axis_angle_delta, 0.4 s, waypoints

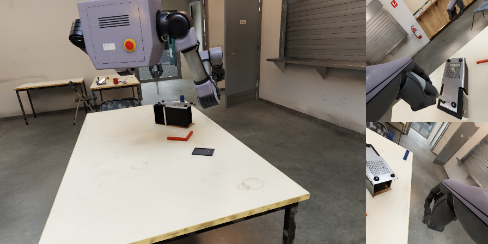R 482 -329 312, 0 0 -100, 100 0 0, 0, tips 15 41 108, 21 50 109, 5 44 69, -12 41 61, -27 38 56. L 664 105 366, 2 -3 -100, -38 93 -3, 25, tips 14 -18 124, 21 -58 126, 5 -58 125, -12 -43 55, -28 -40 51. Base. Camera -965 -441 591, 92 21 -33, 20 -98 -7

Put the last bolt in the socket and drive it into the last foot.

right position: 0.0 0.0 0.0; thumb: 0.1 0.0 0.0; index: 0.0 -0.1 -0.1; middle: 0.0 0.0 0.0; ring: 0.0 0.0 -0.1; little: 0.0 0.0 0.0
left position: 0.1 0.0 -5.1; rotation: 0.68 0.74 0.00 0.1; gripper: 1.0; thumb: 0.6 -4.6 -1.8; index: -0.2 2.3 -1.1; middle: 0.0 1.8 -1.0; ring: 0.0 0.1 0.0; little: 0.0 0.0 0.0
